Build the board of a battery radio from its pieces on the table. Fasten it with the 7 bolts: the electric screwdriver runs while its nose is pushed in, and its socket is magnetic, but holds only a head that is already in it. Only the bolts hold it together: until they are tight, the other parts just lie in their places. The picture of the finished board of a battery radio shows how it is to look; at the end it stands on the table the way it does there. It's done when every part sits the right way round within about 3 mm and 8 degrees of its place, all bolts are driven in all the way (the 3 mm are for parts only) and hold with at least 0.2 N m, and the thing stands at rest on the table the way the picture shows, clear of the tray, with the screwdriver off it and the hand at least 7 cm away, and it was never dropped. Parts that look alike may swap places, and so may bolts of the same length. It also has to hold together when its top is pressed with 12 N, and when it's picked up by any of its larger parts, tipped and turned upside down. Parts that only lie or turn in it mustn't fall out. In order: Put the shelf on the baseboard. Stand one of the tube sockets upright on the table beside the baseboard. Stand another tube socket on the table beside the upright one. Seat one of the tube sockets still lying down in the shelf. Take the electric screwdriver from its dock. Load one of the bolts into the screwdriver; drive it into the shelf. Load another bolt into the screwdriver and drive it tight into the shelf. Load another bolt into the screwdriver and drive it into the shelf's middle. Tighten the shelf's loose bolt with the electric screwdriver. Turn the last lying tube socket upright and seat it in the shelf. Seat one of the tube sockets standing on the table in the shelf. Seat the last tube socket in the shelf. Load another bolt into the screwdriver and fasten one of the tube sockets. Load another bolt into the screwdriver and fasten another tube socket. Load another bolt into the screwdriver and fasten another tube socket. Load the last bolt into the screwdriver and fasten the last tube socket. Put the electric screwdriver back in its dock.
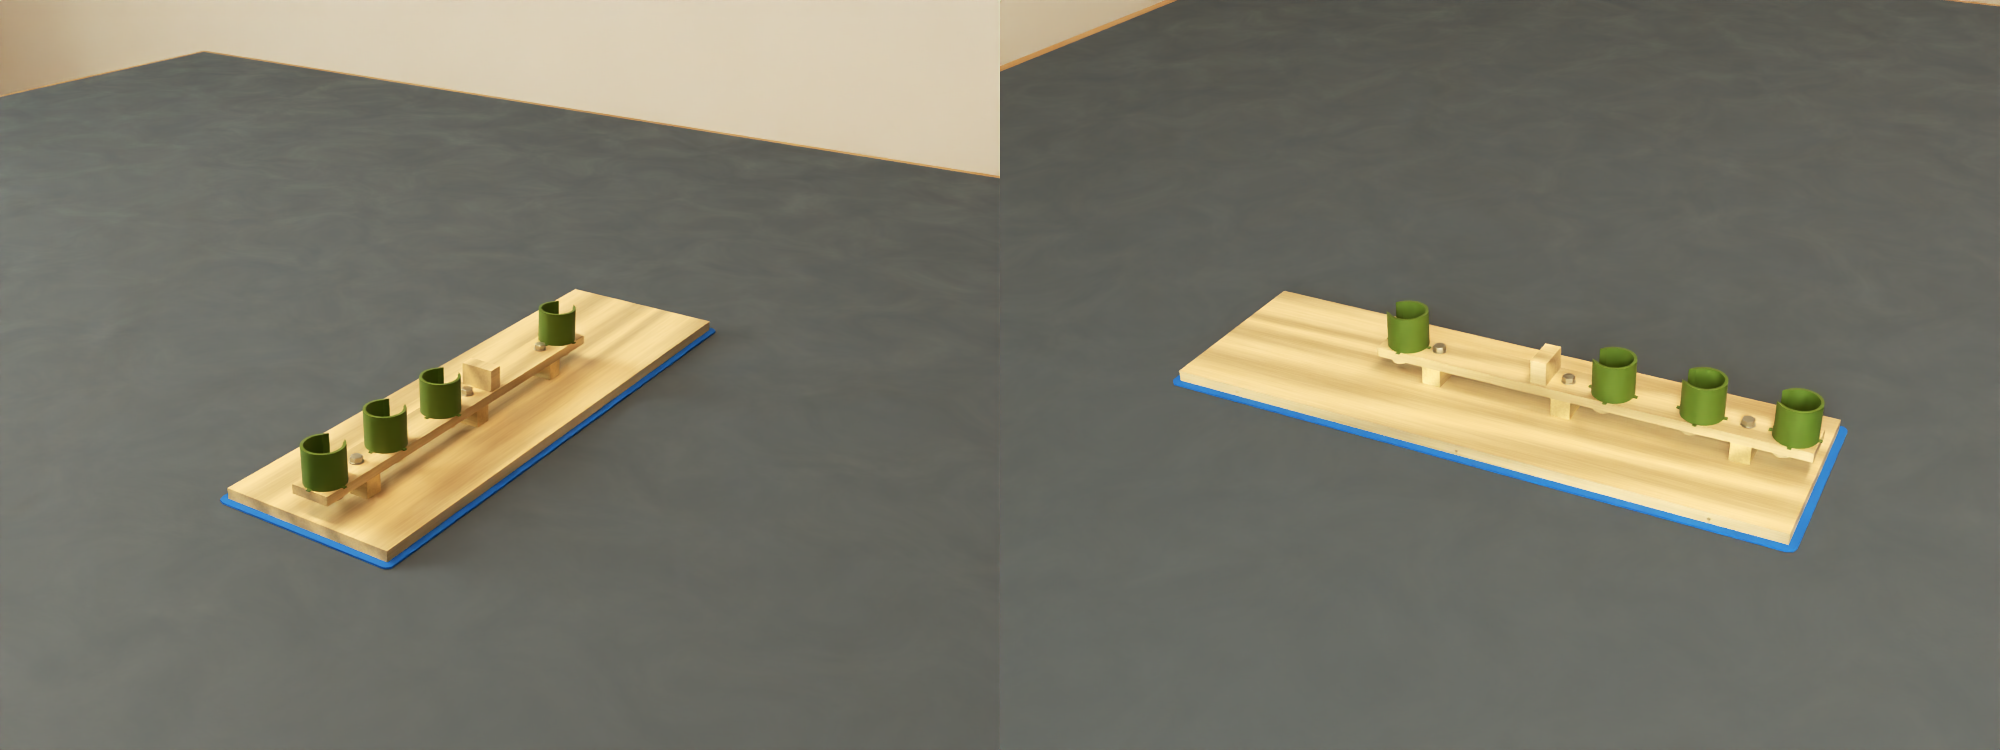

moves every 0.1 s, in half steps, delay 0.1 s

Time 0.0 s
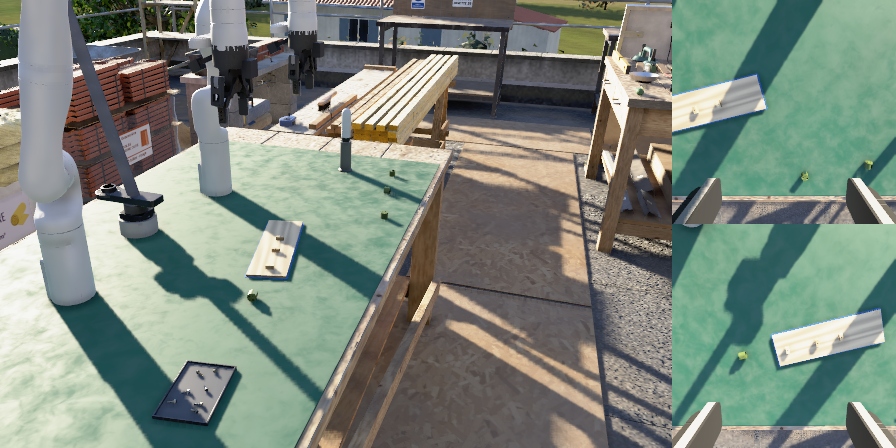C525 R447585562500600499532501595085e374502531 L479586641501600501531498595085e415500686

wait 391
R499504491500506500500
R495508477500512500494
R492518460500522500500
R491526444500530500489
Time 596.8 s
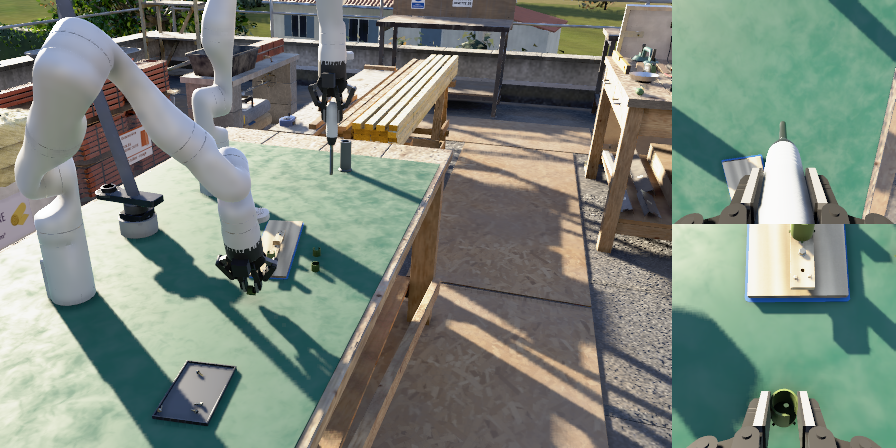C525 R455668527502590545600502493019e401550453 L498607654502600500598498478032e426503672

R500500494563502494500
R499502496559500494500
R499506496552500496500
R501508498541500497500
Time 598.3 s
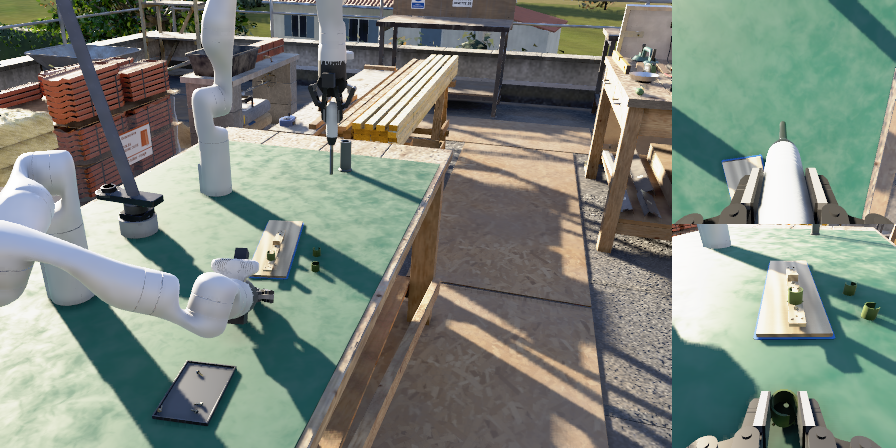C525 R455671525506547588600501493019e383601429 L498607654502600500598498478032e426503672

R500504500
R500506500
R499508502
R500506500
R500506500
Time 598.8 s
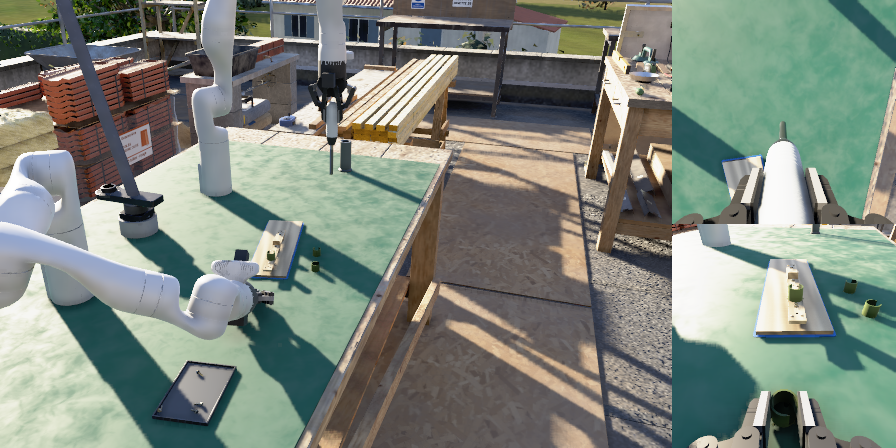C525 R455672525506547588600501493019e383602429 L498607654502600500598498478032e426503672

R500500500
hold
hold
hold
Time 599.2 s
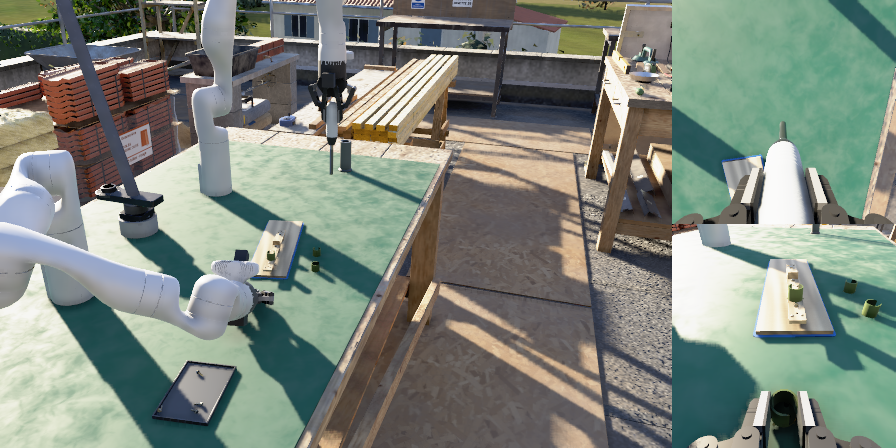C525 R455672525506547588600501493019e383602429 L498607654502600500598498478032e426503672

hold
hold
hold
hold
R500500500500500500517
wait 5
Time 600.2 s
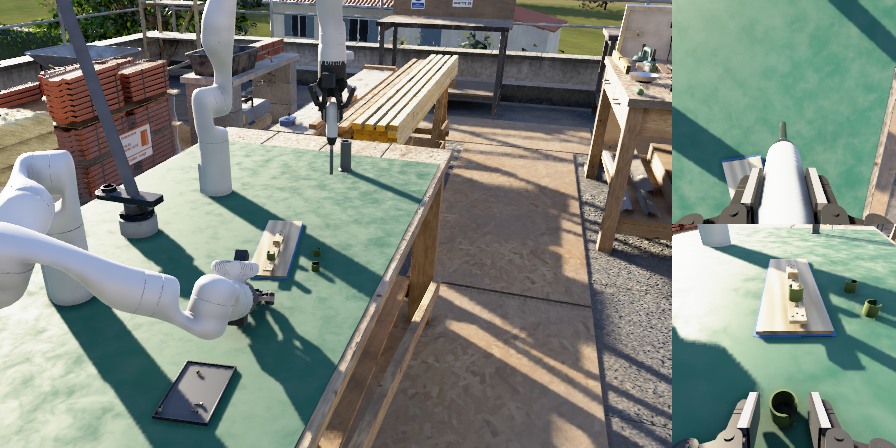C525 R455673525506547588600501493036e383602430 L498607654502600500598498478032e426503672

hold
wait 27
R501496498
R499492496
R499484489498498499500
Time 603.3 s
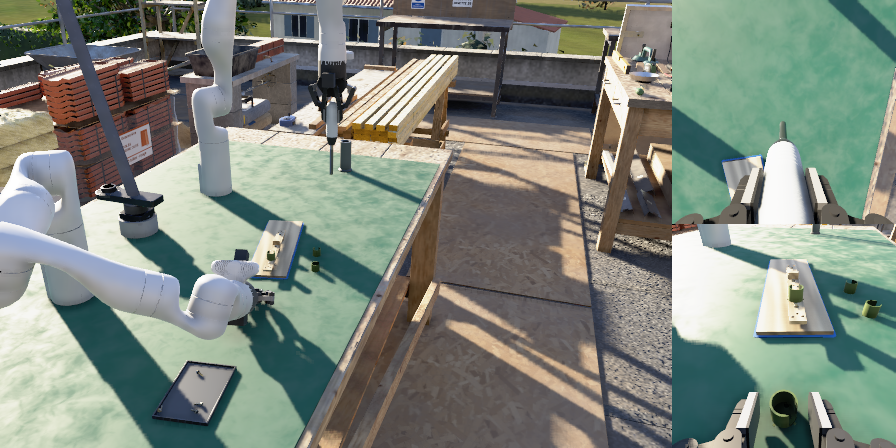C525 R455672525506547588600501493037e383601429 L498607654502600500598498478032e426503672

R498478487494496500500
R498474487487492500500
R498476493478488501505
R501480498470484501500
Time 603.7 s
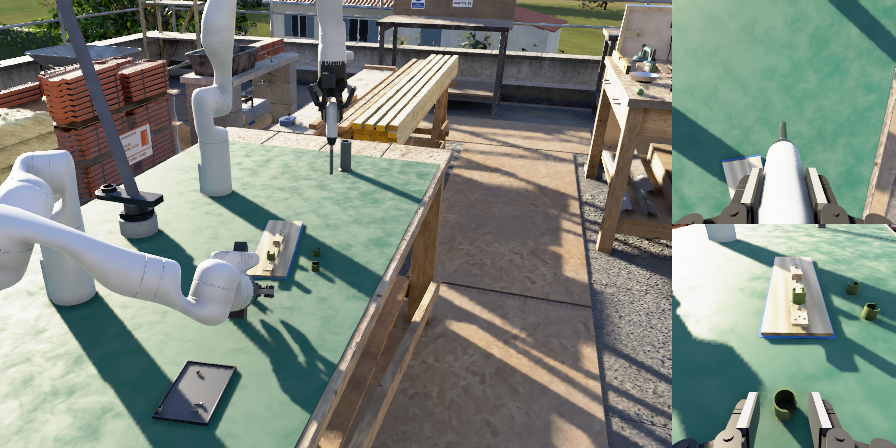C525 R455667522501555583600501498037e386590431 L498606654502600500598498478032e426503672

R501484504463478498504
R497488508458476499500
R499488510457476496500
R499488508458476494500
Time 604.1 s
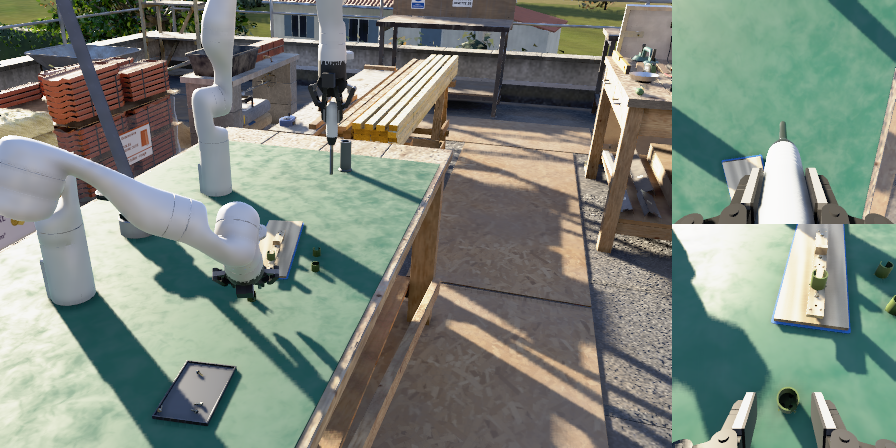C525 R455664523490577563599501514041e398568442 L498606654502600500598498478032e426503672

R501486509458474492500
R501486509457474490500
R501488509458476488504
R502486507458476486500
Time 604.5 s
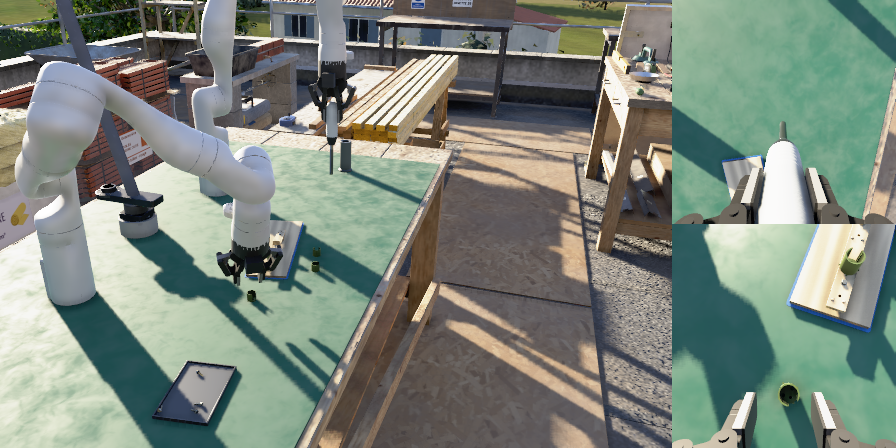C525 R455661525487593535595501532041e408547460 L498606654502600500598498478032e426503672

R502486507459476484500
R500490506463476484497
R500496506468480483500
R501504504475484487500
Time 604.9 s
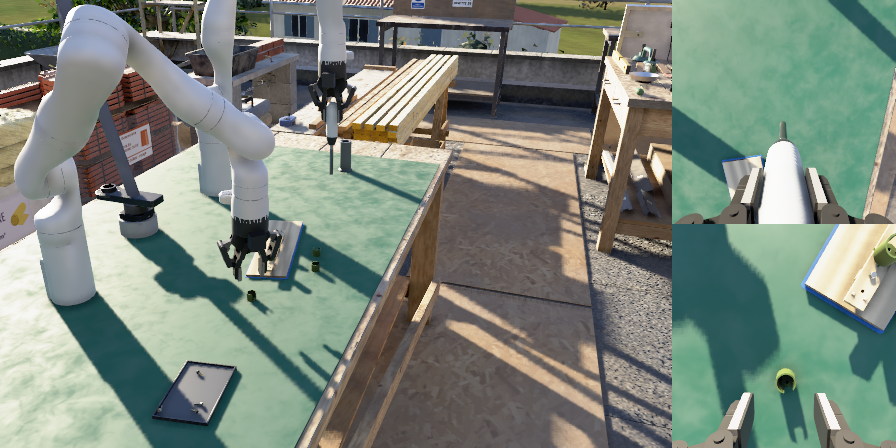C525 R456659526495600507588501547045e412532479 L498606654502600500598498478032e426503672

R503512505482488490500
R501516503
R499512502497498497500
R500508500
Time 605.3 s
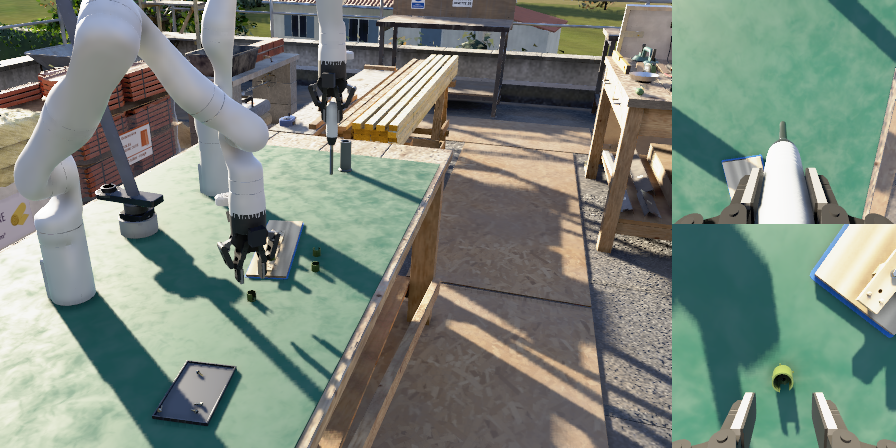C525 R456662527499600499586501551042e414530486 L498607654502600500598498478032e426503672

hold
hold
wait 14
R500504500500496500500
R498508499500492500500
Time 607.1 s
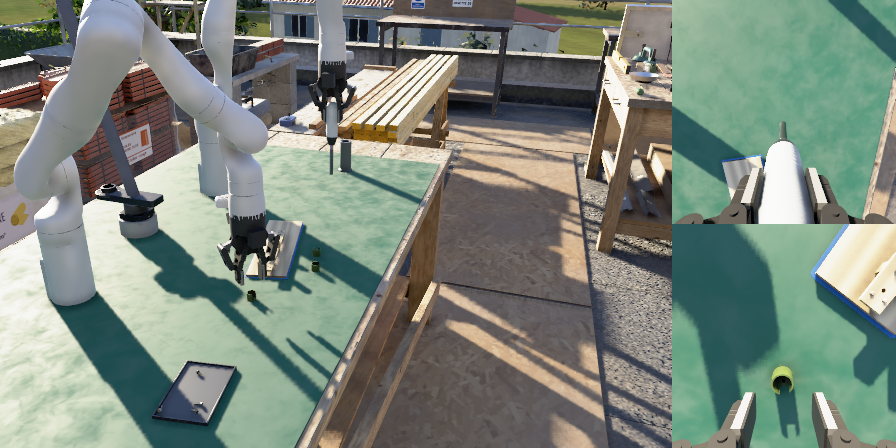C525 R456662527500600499586501552042e415530486 L498607654502600500598498478032e426503672

R498514499500484500500
R498520499500478500500
R498526499500476500500
R498528499500478500500
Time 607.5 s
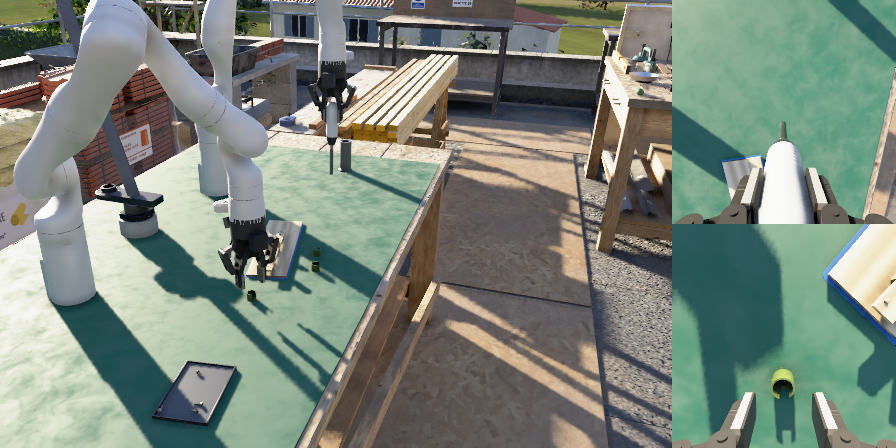C525 R456666527499600499578501562042e417533484 L498607654502600500598498478032e426503672

R498524499500486500500
R498520499500492500500
R500514500
R500510500
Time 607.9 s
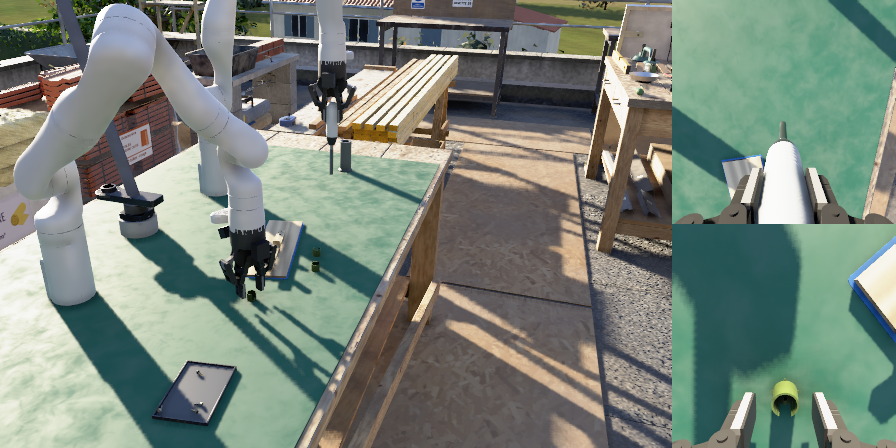C525 R456670527500600499572501570042e420536483 L498606654502600500598498478032e426503672

hold
hold
R500500500500500500460
R500500500500500500460
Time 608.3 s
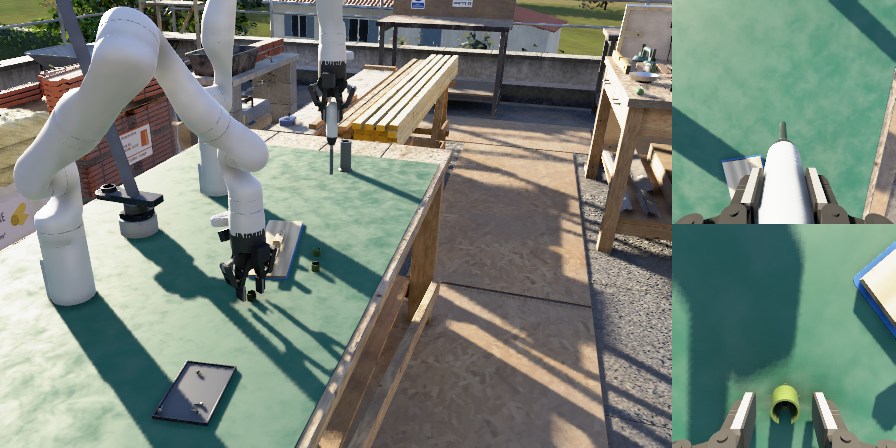C525 R456671527500600499572501570042e420537483 L498606654502600500598498478032e426503672

R500500500500500500460
R500500500500500500477
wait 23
R500498500
R500492500
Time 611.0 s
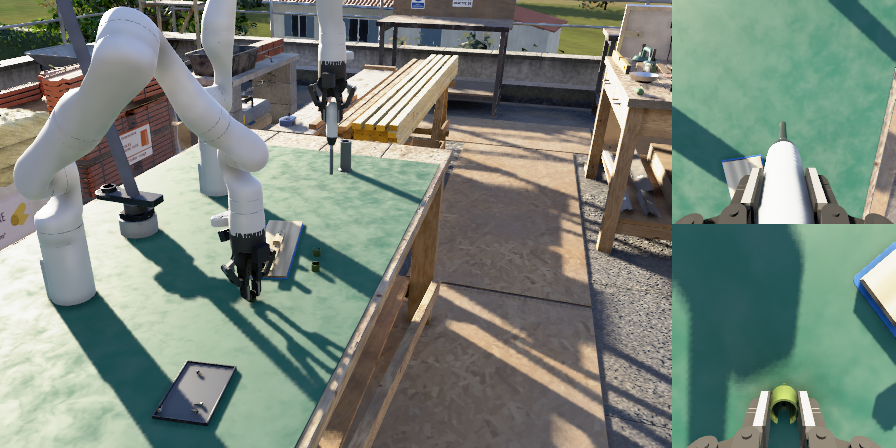C525 R456671527500600499572501570019e420537483 L498607654502600500598498478032e426503672

R502484501500502500500
R501474503500506500500
R502468507500510500500e484484503
R502464513500520500500
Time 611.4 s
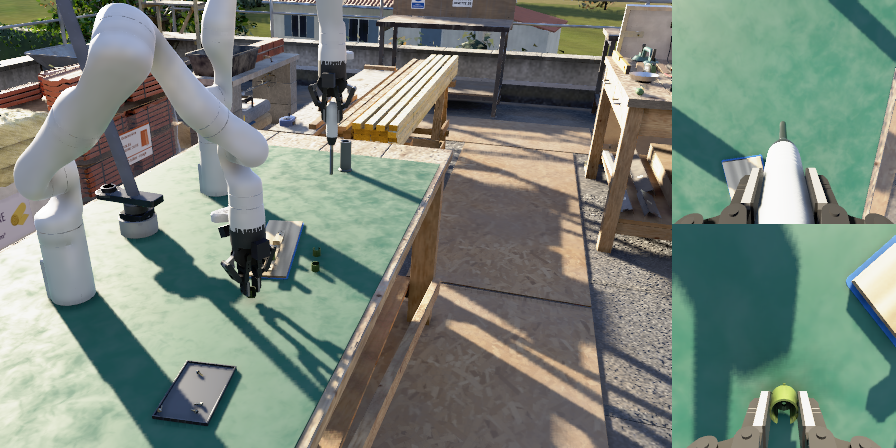C525 R456667527500600499574501568019e417534484 L498607654502600500598498478032e426503672

R501464517499532502500
R503468524499542502500
R504474527500548500500
R505478529500550500500
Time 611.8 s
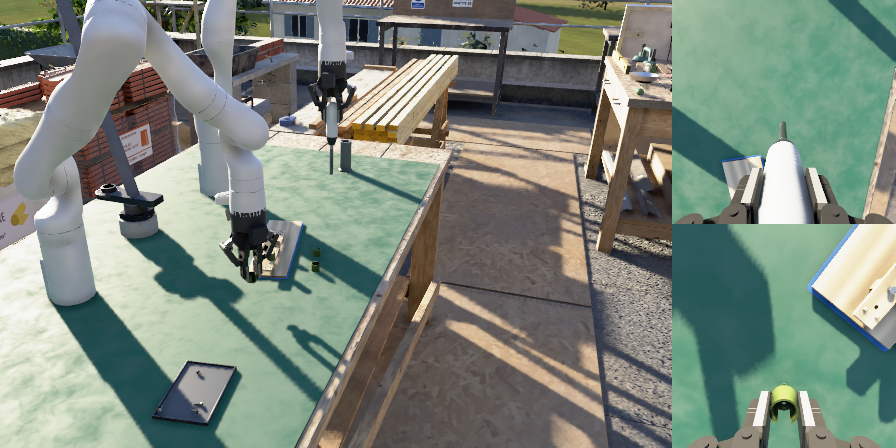C525 R456660532499600499588502547019e415528490 L498607654502600500598498478032e426503672

R506476527500550500500
R504476525500550500500
R504476527500550500500
R504476527500550500500
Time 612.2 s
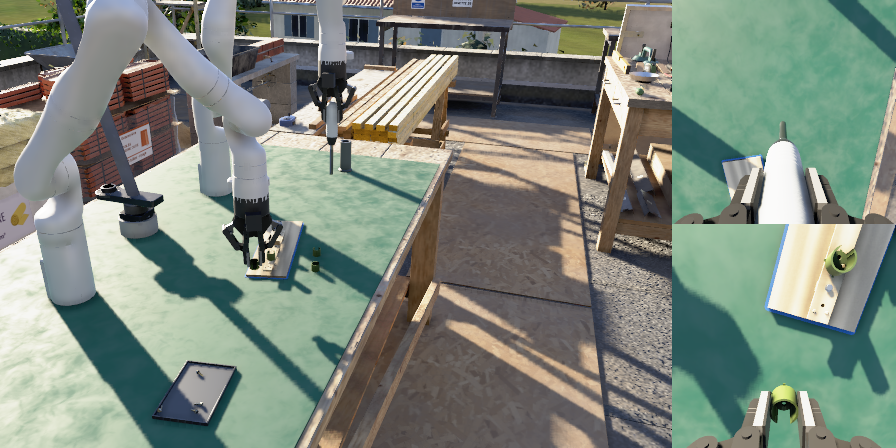C525 R457655537499600499599501511019e414523499 L498606654502600500598498478032e426503672

R504476527500550500500
R505478529500552500500
R506482532500552500500e496488532
R506488534500550500500
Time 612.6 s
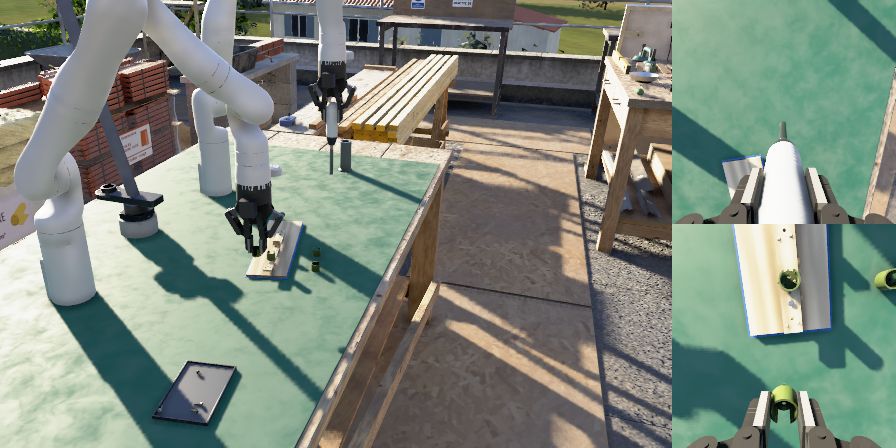C525 R458650544498600500596501472019e412520506 L498606654502600500598498478032e426503672

R504494533500550500500
R505496535501550498500
R503500535500552500500
R503502537500552500500
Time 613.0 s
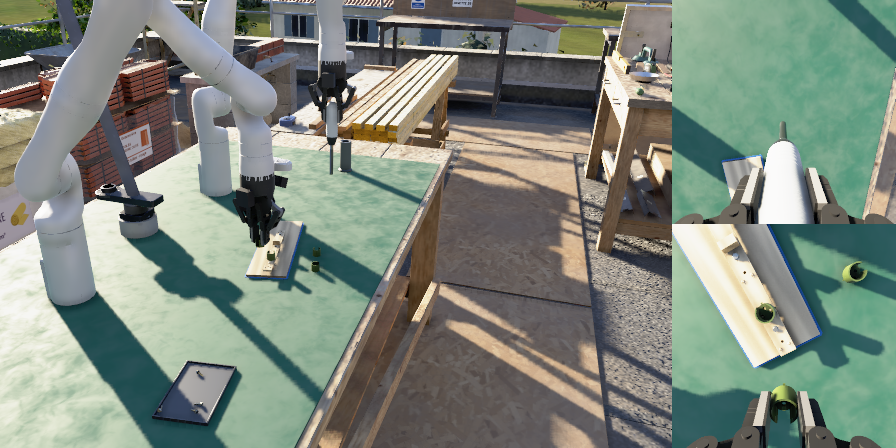C525 R458649551499600500579501439019e413518514 L498606654502600500598498478032e426503672

R504500537500550500500
R504500537499550497500
R505498535498552499500
R504500537500552500500
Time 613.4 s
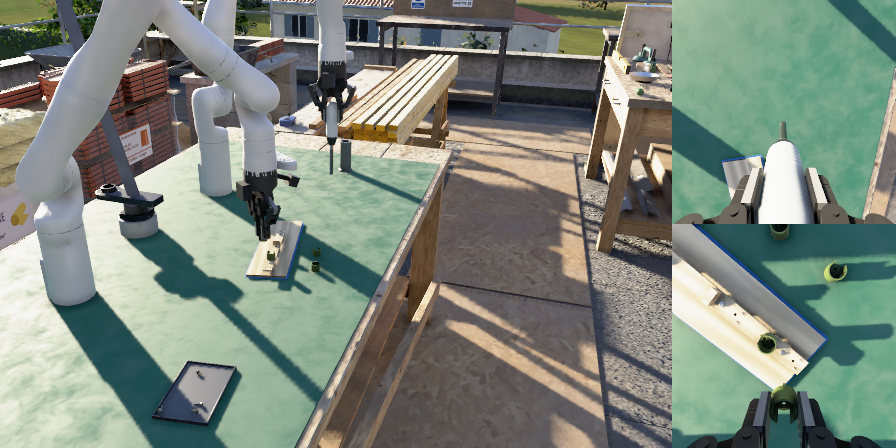C525 R459649559499600501550501413019e414517524 L498606654502600500598498478032e426503672

R507498536500550500500
R504500537500550500500
R505500535500550500500
R505500535500550500500
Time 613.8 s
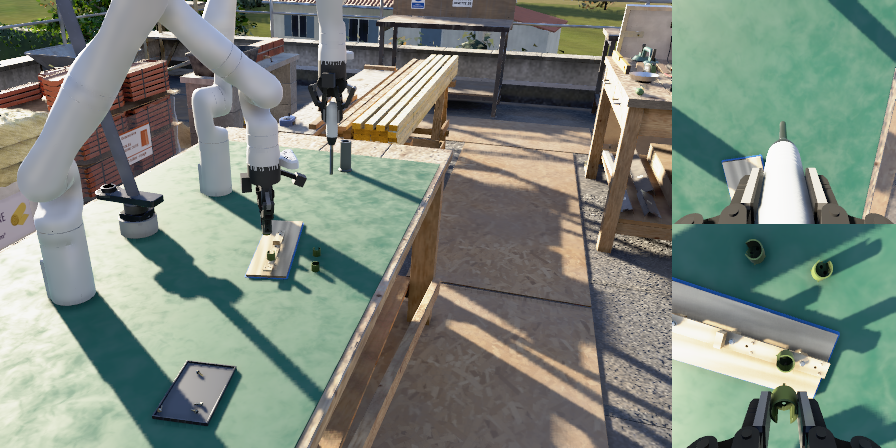C525 R460649567499600501514501401019e414517532 L498606654502600500598498478032e426503672

R508498539501552498500
R506498538500552500500
R505500535500550500500
R505500535500550500500e504506533
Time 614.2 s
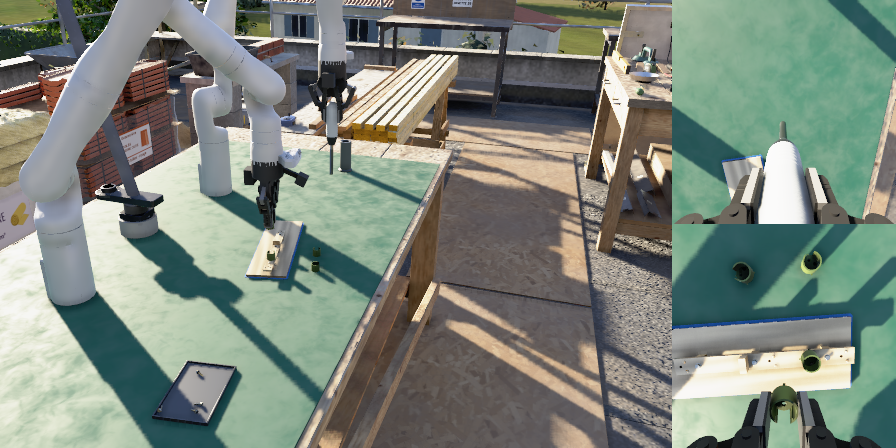C525 R462649575500600501476501403019e414518540 L498606654502600500598498478032e426503672

R504502537500552500500
R504502537498552499500
R501504536498550499500
R503504537500550500500
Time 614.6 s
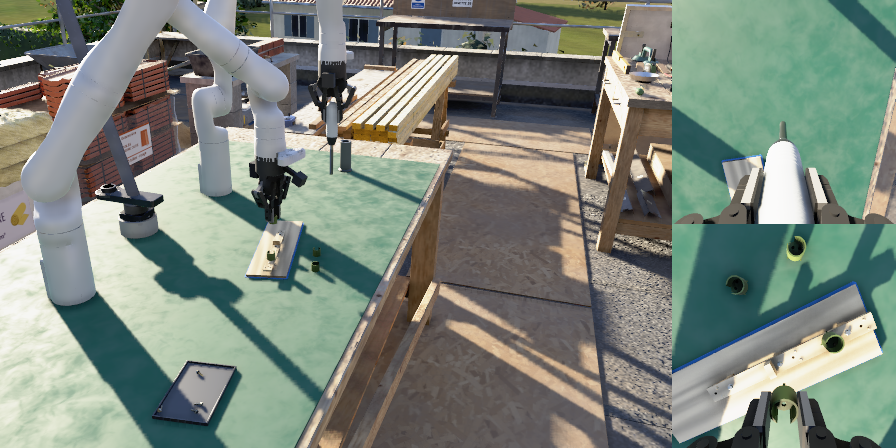C525 R463649583500600501441501419019e414519548 L498606654502600500598498478032e426503672

R503506537500552500500
R503508537500552500500
R504508537501550498500
R508510534500550500500
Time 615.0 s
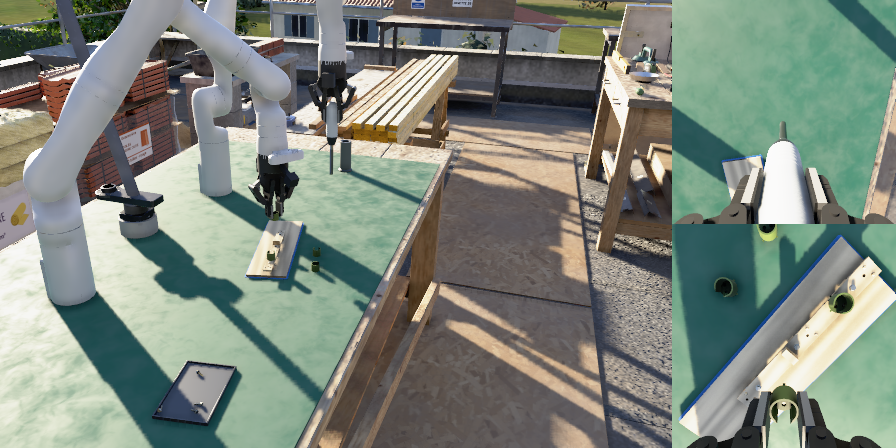C525 R464651591501600501415501447019e414521557 L498607654502600500598498478032e426503672

R506512534500550500500
R506510534500550500500
R506512534500550500500
R505516529500544500500
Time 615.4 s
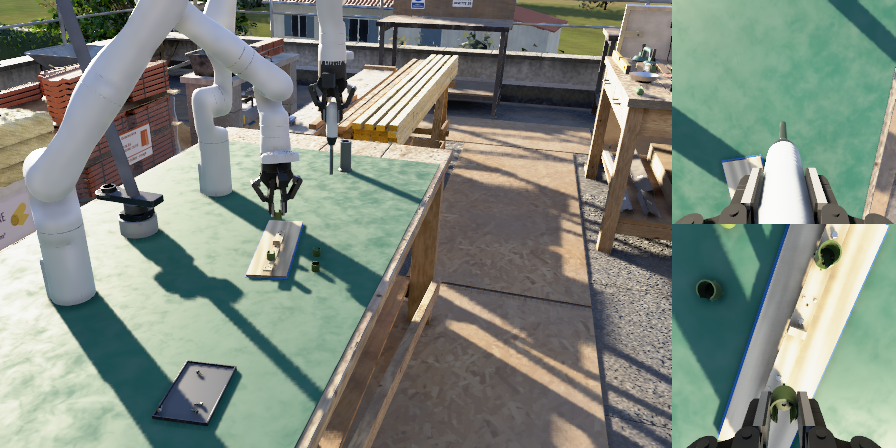C525 R465653598502600501402502482019e414524565 L498606654502600500598498478032e426503672

R503520524500534500500
R504524518501524498500
R501534511500514500500
R501534503500506500500
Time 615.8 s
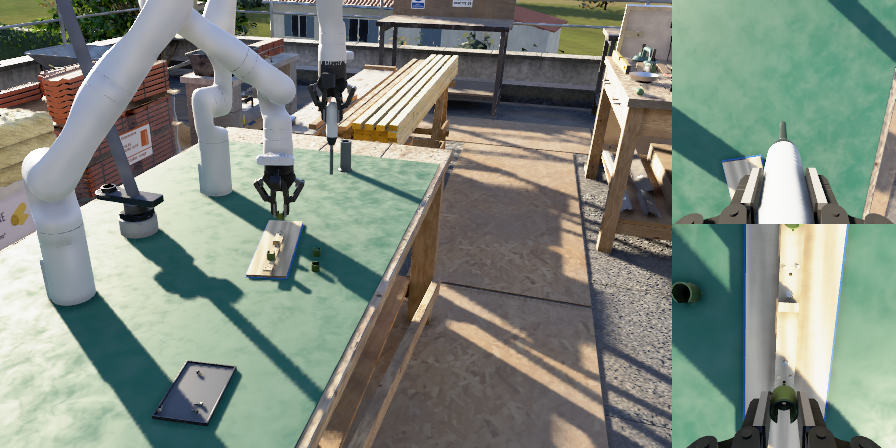C525 R466658603502600500400502505019e415528571 L498607654502600500598498478032e426503672

R500530500e516514501
R500520500
R500512500
hold
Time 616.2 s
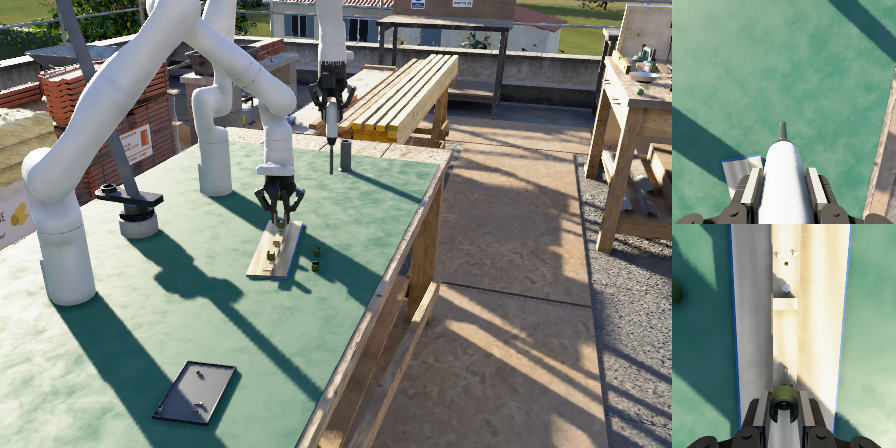C525 R466663603501600500400501507019e418530571 L498607654502600500598498478032e426503672

hold
R500500500
hold
R500500500500502500500
hold
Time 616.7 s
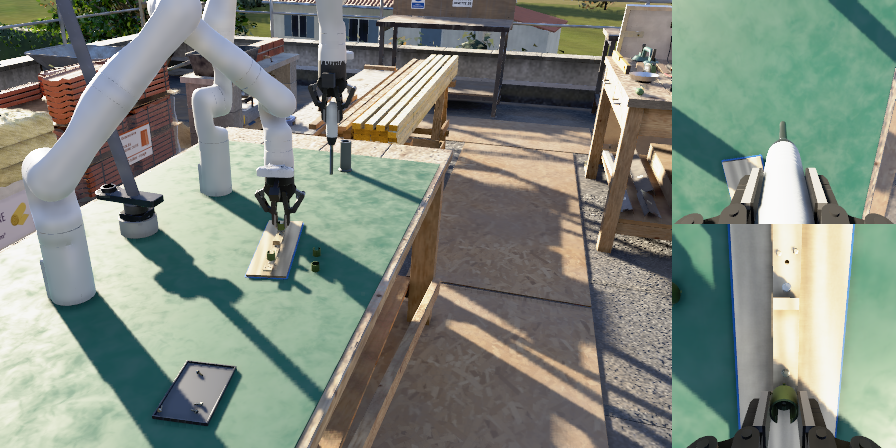C525 R466664603502600500400501507019e418530572 L498606654502600500598498478032e426503672

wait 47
R500502500
R500506500
R498510499
R498510499
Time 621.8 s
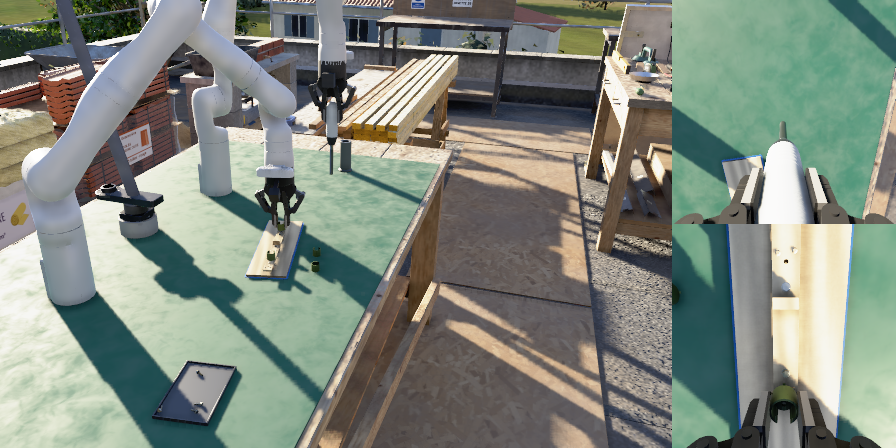C525 R466665603501600500400501508019e418531572 L498607654502600500598498478032e426503672

R500510500
R500508500
R500508500
R500500500
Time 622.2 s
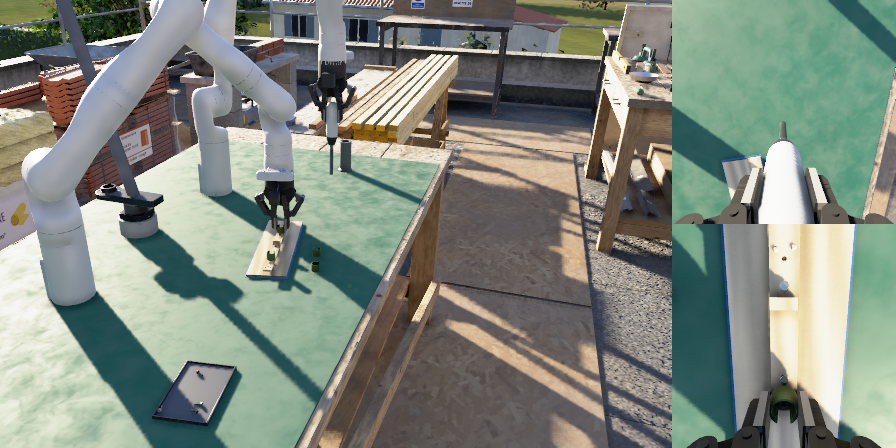C525 R466666603501600500400501508019e419531572 L498606654502600500598498478032e426503672

hold
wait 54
R500500500500500500515
R500500500500500500513
hold
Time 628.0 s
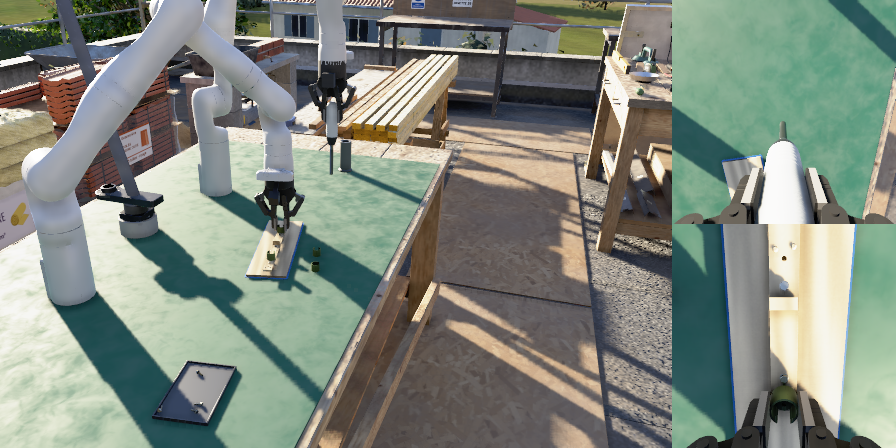C525 R466666603501600500400501508022e419531572 L498607654502600500598498478032e426503672

hold
hold
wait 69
R500496500
R500490500
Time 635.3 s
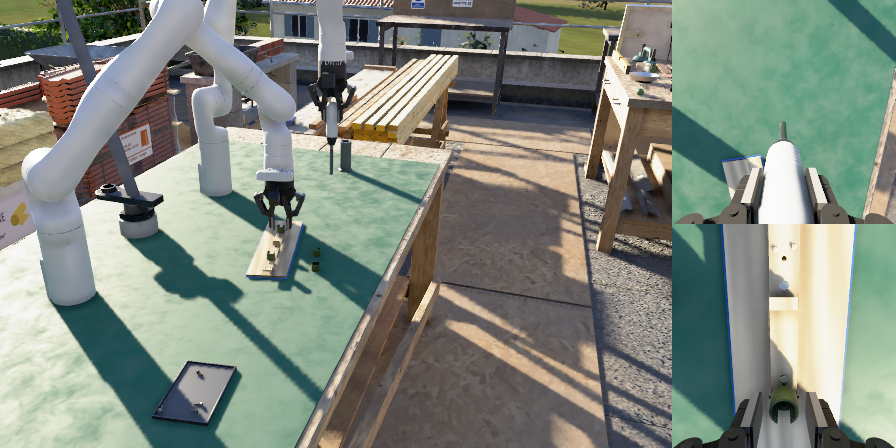C525 R466666603501600500400501508033e419531572 L498607654502600500598498478032e426503672

R503480499
R505470497
R512460489500498500505
R522454480500496500500
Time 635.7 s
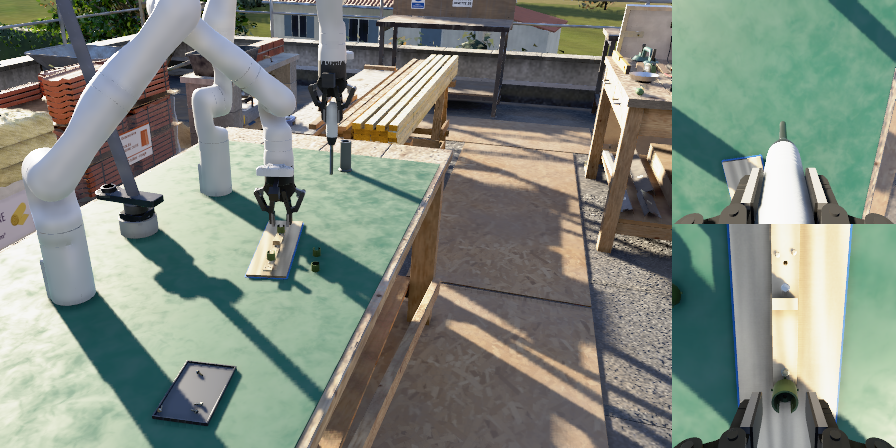C525 R467661603502600500400502507033e417528570 L498607654502600500598498478032e426503672

R536456468500496500507
R552462458500494500500
R561478449499492502500
R567494444499492502500
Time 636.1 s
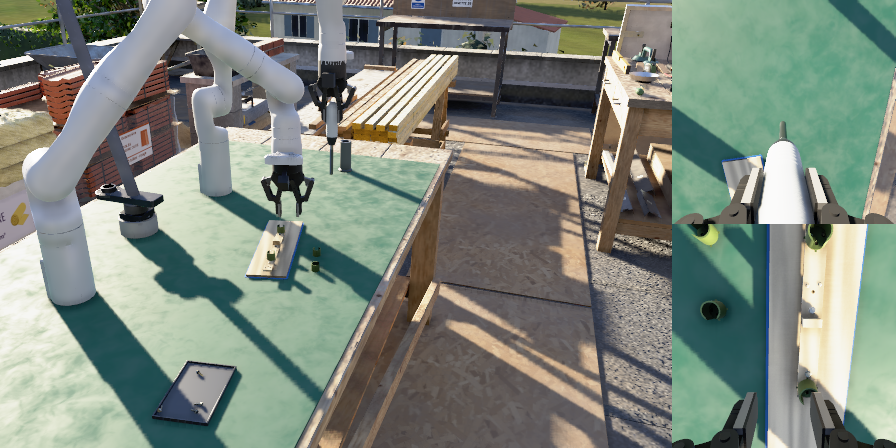C525 R475652595502600500400502503040e419527564 L498607654502600500598498478032e426503672

R560518446499492502500
R552532450500494500500
R538538462500496500506
R525536475501496498500
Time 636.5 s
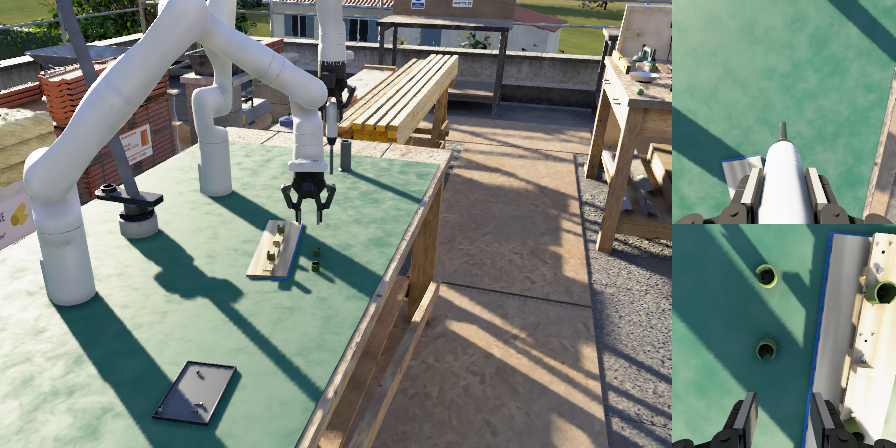C525 R487656584501600500400501498040e428533559 L498606654502600500598498478032e426503672

R515528486
R504520493500500500503
R501512498
hold
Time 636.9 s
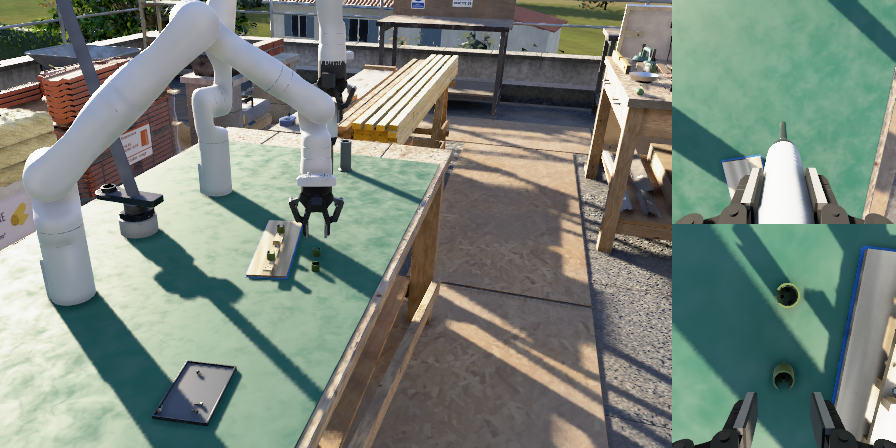C525 R490662582501600501400501497041e431536558 L498606654502600500598498478032e426503672

hold
hold
hold
hold
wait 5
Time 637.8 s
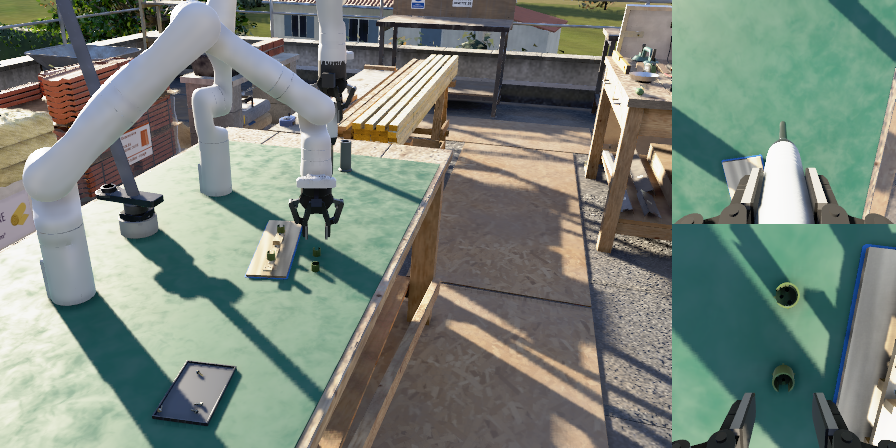C525 R490662582501600500400501497043e431536558 L498607654502600500598498478032e426503672

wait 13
R500502500
R501508498
R501516498
R501522498
R501526498
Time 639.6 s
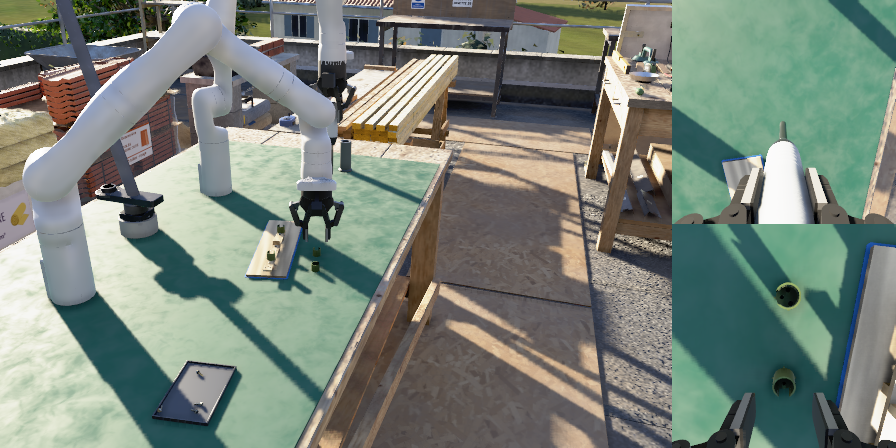C525 R490665581501600500400501497042e432537559 L498607654502600500598498478032e426503672

R499528496
R499526496
R501518498501498498500
R502514501
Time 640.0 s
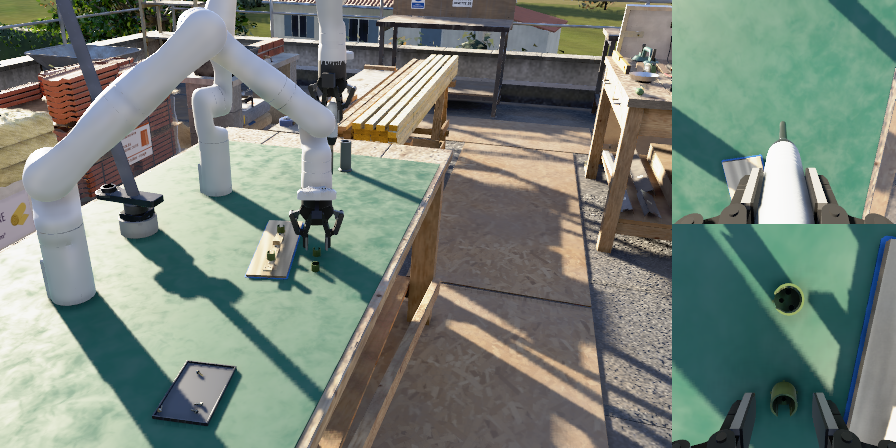C525 R490670581501600501400501497043e434540559 L498607654502600500598498478032e426503672

R500508500
R500504500
hold
R500500500500500500460
R500500500500500500460
